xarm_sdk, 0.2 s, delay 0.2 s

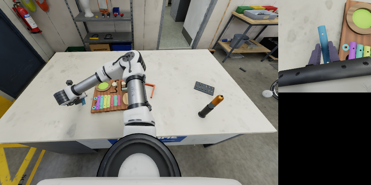R 657 395 82, 58 19 -79, 46 -88 13, 21. Base. Head 0 52. Camera 245 0 656, 62 0 -79, 0 -100 0
arm.set_servo_cartesian([656.7, 395.3, 81.7, 170.8, -36.4, 33.2])
arm.set_gripper_position(163)
base.move(0.0, 0.0, 0.0)
head.move(0.0, 52.0)

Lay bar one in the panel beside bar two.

arm.set_servo_cartesian([648.0, 337.7, 78.0, 168.0, -36.8, 18.1])
arm.set_gripper_position(117)
head.move(-0.1, 52.0)
